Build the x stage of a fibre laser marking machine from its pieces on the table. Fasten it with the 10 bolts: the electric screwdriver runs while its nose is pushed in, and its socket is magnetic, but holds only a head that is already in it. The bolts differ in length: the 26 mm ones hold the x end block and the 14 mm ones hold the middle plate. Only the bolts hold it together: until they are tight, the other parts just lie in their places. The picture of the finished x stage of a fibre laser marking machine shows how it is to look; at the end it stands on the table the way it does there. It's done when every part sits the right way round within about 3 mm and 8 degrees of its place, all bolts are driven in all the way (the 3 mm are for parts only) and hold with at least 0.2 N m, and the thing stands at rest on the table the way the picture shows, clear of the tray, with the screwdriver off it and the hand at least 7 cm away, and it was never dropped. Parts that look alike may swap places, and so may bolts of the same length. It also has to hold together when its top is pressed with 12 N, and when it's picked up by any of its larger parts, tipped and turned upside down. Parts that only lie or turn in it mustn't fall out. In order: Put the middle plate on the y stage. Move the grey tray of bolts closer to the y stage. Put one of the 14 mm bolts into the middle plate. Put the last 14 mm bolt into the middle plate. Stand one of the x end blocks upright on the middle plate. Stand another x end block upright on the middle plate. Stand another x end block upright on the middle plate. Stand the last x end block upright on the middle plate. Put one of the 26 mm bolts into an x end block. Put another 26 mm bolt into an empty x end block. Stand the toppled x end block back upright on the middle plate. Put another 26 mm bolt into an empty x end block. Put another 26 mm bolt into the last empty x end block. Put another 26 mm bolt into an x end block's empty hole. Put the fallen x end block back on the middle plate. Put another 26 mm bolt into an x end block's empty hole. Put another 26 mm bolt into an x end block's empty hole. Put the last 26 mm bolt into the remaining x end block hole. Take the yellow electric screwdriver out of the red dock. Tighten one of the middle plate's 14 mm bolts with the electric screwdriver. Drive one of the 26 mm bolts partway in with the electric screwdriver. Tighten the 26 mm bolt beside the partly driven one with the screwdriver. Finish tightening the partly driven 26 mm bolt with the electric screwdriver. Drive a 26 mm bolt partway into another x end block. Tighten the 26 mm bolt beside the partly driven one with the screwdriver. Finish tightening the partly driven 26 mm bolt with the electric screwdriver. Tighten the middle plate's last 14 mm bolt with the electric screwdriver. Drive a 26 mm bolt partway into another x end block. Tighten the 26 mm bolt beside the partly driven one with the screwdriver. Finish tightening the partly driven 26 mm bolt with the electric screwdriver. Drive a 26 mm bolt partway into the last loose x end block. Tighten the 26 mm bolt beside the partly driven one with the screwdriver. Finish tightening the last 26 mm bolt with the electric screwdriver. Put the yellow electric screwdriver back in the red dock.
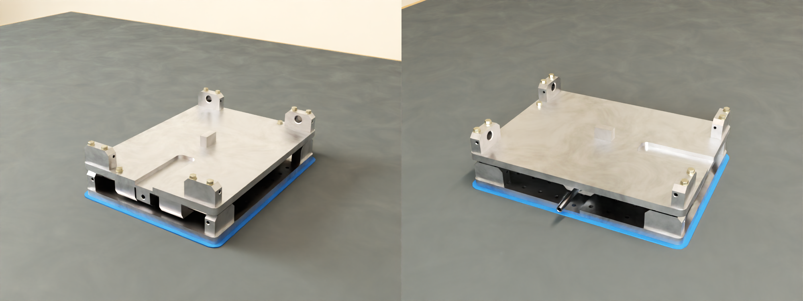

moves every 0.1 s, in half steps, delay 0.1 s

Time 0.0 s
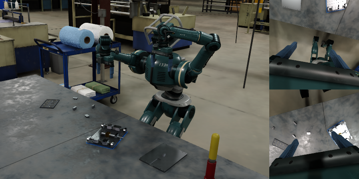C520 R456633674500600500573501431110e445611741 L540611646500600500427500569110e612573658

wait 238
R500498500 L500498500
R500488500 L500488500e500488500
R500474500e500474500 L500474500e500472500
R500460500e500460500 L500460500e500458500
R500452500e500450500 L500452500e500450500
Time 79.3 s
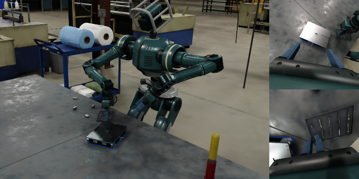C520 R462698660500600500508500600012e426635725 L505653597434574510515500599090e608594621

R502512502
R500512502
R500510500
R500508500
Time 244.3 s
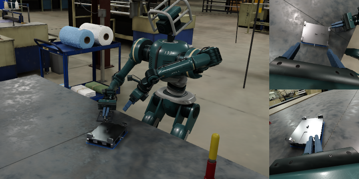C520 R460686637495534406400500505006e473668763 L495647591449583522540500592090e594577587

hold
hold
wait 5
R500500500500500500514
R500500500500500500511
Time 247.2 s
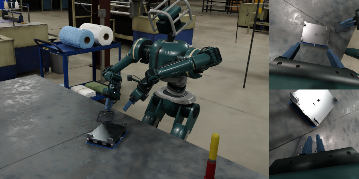C520 R462683655481581445431449448014e456655757 L495648591449583522540500592090e593577587

R505528529546464525497
R505526527546464521500
R504528524547464517500
R504526522547462513500
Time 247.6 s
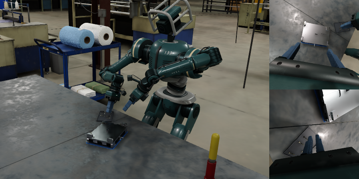C520 R463689661477592469458462417011e452653748 L495648591449583522540500592090e593577587

R502524520547462511500
R502524516541464508500e483476450
R503522512536470506500e478466456
R501514510526480503500
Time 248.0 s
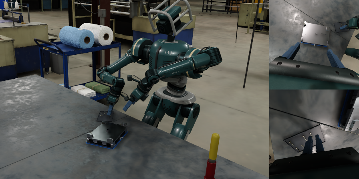C520 R463695664474597494486490401011e449650738 L495648591449583522540500592090e593577587

R501508508516488502500e492484481
hold
hold
hold
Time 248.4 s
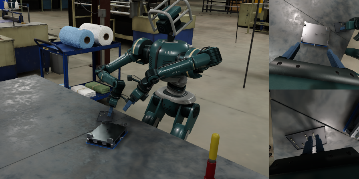C520 R464696666473596502494500400011e446645733 L495648591449583522540500592090e593577587

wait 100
R500496500
R500488500
R500482500
R500480500e490484495
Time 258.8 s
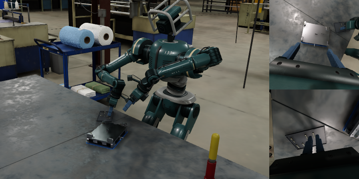C520 R464695666474596502493500400011e446645733 L495648591449583522540500592090e593577587

R498478500
R500480500e488478495
R500486500
hold
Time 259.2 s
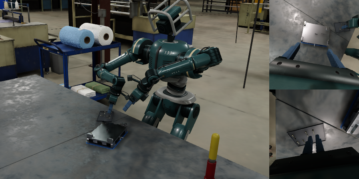C520 R463691666473596502493500400011e444641732 L495648591449583522540500592090e593577587

hold
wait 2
B500501500
B500506500
B500513500
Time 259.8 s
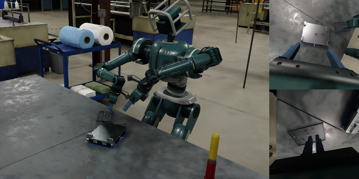C520 R464690666474596502493500400011e444641731 L495647591449583522540500592090e594577587

B500521500
B500527500
B499531500
B499532500
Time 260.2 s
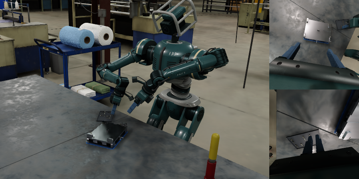C520 R471690659474596502493500400011e450641726 L502648584449583522540500592090e599577582

B500531499
B500527499
B500522500
R500500500 B500516500
